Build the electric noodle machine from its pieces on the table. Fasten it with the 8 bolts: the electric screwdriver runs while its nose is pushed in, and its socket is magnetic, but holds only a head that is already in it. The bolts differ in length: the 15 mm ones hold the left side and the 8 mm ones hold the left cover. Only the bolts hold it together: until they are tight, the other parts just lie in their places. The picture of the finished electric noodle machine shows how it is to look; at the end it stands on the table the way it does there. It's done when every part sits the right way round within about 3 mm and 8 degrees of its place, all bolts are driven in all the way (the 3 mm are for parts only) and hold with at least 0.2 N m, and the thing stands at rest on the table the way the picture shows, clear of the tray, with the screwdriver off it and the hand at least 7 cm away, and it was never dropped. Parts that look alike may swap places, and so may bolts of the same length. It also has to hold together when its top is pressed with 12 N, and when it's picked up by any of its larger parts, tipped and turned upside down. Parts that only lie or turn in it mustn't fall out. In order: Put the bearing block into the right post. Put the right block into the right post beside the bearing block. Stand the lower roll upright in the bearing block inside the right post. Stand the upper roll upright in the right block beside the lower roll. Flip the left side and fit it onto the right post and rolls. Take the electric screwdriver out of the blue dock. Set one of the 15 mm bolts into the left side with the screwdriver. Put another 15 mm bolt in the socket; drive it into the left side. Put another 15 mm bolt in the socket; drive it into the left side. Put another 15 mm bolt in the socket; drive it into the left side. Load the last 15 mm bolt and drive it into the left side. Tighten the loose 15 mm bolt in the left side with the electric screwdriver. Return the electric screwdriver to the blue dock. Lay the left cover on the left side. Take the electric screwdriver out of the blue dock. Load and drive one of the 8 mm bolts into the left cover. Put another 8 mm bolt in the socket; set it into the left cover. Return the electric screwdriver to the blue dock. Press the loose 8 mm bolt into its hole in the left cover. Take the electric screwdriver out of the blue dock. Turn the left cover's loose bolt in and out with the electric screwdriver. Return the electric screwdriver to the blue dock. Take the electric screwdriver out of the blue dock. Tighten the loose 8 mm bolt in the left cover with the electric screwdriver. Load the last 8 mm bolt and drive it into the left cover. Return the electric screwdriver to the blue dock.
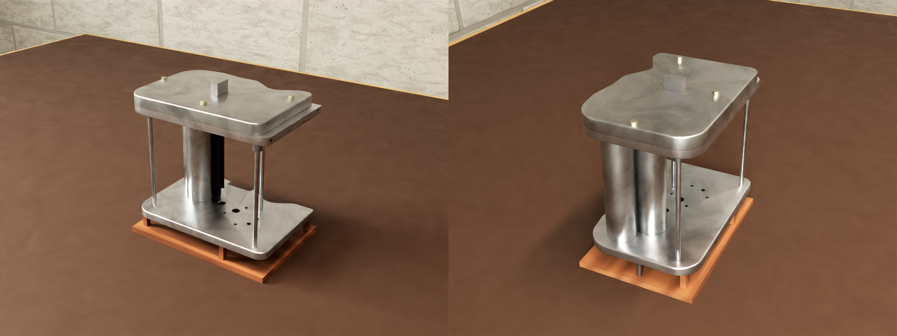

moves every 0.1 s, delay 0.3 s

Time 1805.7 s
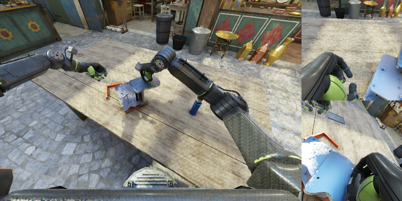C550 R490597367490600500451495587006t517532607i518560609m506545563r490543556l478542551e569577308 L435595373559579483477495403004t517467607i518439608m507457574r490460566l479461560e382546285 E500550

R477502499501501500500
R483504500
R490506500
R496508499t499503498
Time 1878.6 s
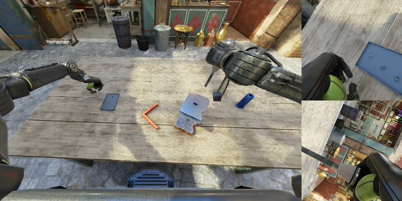C550 R573559350574533558437504578000t515540622i520549624m504547621r488548622l472547608e620554273 L409629373490598482449479416004t517467607i518439608m507457574r490460566l479461560e389554292 E500550

L514506501504510497500
L520508502506514495500
L525510503507518493500
L528512504508519492500
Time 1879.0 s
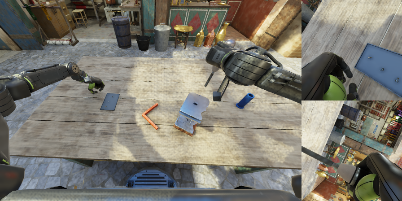C550 R573559350574533558437504578000t515540622i520549624m504547621r488548622l472547608e620554273 L411631374491598485444483419004t517467607i518439608m507457574r490460566l479461560e389555292 E500550

L526512504508518492500
L521510504507515494500
L515507503504511495500
L510504502502507497500
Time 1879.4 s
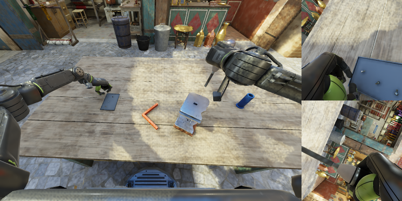C550 R573559350574533558437504578000t515540622i520549624m504547621r488548622l472547608e620554273 L423636376498600497424497435004t517467607i518439608m507457574r490460566l479461560e392562293 E500550

L505501500502504499500
hold
hold
hold
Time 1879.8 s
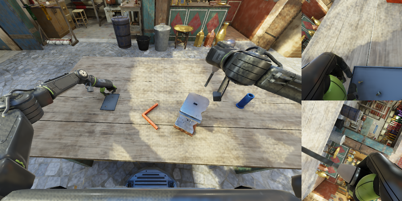C550 R574558353574533558437504578000t515540622i520549624m504547621r488548622l472547608e621552277 L430637381504600502416505447004t517467607i518439608m507457574r490460566l479461560e398567298 E500550

hold
hold
hold
L500499499
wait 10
Rl498498499
hold
hold
hold
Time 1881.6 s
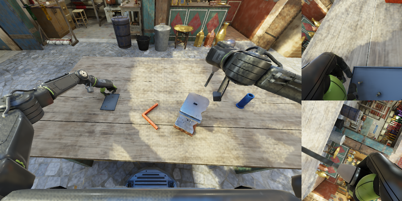C550 R573559350574533558437504578000t515540622i520549624m504547621r488548622l472547608e620554273 L429639378504600503415505447004t517467607i518439608m507457574r490460566l479461560e396570295 E500550

hold
hold
hold
hold
hold
hold
hold
hold
Ri499481490
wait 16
Rt503522491
hold
hold
hold
hold
hold
hold
hold
hold
hold
hold
hold
hold
hold
hold
R496501498500499502500
R492504496501497503500
R484508494503495506500
R478512492504493508500
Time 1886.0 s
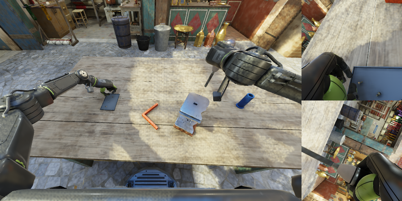C550 R573559350574534558437503578000t515540622i520549624m504547621r488548622l472548608e620554273 L429639378504600503415505447004t517467607i518439608m507457574r490460566l479461560e396570295 E500550

R471517490504491511500
R466520487505489512500
R463520487505489513500
R463519488505489513500
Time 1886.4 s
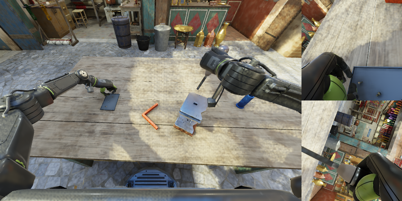C550 R565564348566537566431494572000t515540622i520548624m504547621r488548622l472548608e620557273 L429639378504600503415505447004t517467607i518439608m507457574r490460566l479461560e396570295 E500550

R464520489505489513500
R465521489506488513500
R466521489506488513500e495523499
R468520489505489513500l497498500 Le502498502
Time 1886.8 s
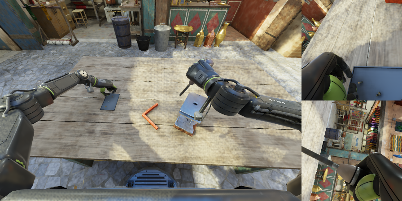C550 R548574344546542578423475559000t515540622i520548624m504547621r488548622l472548608e619564273 L429639378504600503415505447004t517467607i518439608m507457574r490460566l479461560e396570295 E500550

R468521490505489513500
R466521490506489513500 Lt500498500i500503500
R466522491506488512500i499482491l498497499 L501502498499501500500t501498499i501503499m500500499r500500499l500500499
R467521491506488512500 L501504498499502499500t501498499m500500497r500500497l500500498
